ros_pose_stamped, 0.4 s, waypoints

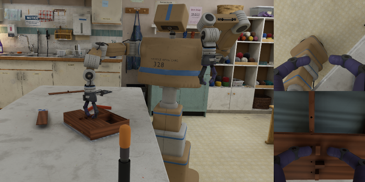R 502 -340 62, 1 3 -100, 53 85 3, 26, tips 0 -22 130, 0 21 131. L 415 246 282, -1 5 -100, 84 -53 -4, 32, tips 0 25 131, 0 -24 131. Base. Camera 1621 247 506, -93 -28 -23, -29 96 3
right_pose: {position: {x: 0.5019, y: -0.3400, z: 0.0618}, orientation: {x: -0.274, y: -0.962, z: -0.018, w: 0.000}}
right_gripper: {position: 0.0260}
right_thumb: {thumb_x: 0.0000, thumb_y: -0.0216, thumb_z: 0.1296}
right_index: {index_x: 0.0000, index_y: 0.0209, index_z: 0.1307}
left_pose: {position: {x: 0.4148, y: 0.2459, z: 0.2816}, orientation: {x: -0.876, y: -0.482, z: -0.006, w: 0.024}}
left_gripper: {position: 0.0322}
left_thumb: {thumb_x: 0.0000, thumb_y: 0.0250, thumb_z: 0.1306}
left_index: {index_x: 0.0000, index_y: -0.0238, index_z: 0.1307}
base: {forward: 0.0000, left: 0.0000, turn_left: 0.000}

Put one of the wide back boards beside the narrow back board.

right_pose: {position: {x: 0.5025, y: -0.3419, z: 0.0778}, orientation: {x: -0.274, y: -0.962, z: -0.013, w: 0.000}}
right_gripper: {position: 0.0367}
right_thumb: {thumb_x: 0.0000, thumb_y: -0.0286, thumb_z: 0.1303}
right_index: {index_x: 0.0000, index_y: 0.0235, index_z: 0.1307}
left_pose: {position: {x: 0.4143, y: 0.2456, z: 0.2816}, orientation: {x: -0.876, y: -0.482, z: -0.005, w: 0.024}}
left_gripper: {position: 0.0328}
left_index: {index_x: 0.0000, index_y: -0.0240, index_z: 0.1309}
base: {forward: 0.0005, left: 0.0001, turn_left: 0.000}
